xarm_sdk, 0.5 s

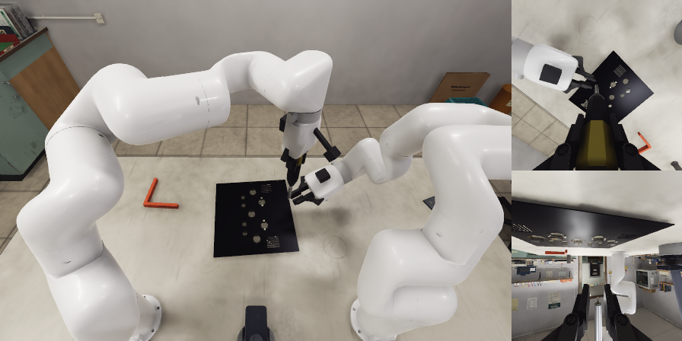R 403 -142 121, -32 87 -37, -94 -34 1, 19. L 389 -109 317, -1 0 -100, -73 68 0, 33. Camera -82 0 806, 66 0 -75, 0 -100 0
right.set_servo_cartesian([403.3, -141.7, 121.4, 178.7, 68.2, -71.4])
right.set_gripper_position(186)
left.set_servo_cartesian([388.8, -108.9, 317.1, 179.7, -0.2, -132.7])
left.set_gripper_position(314)

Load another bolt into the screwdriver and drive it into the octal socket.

right.set_servo_cartesian([454.4, -76.6, 98.4, 155.2, 49.0, -91.3])
right.set_gripper_position(83)
left.set_servo_cartesian([388.5, -53.0, 277.7, 179.8, -0.2, -132.7])
left.set_gripper_position(1)
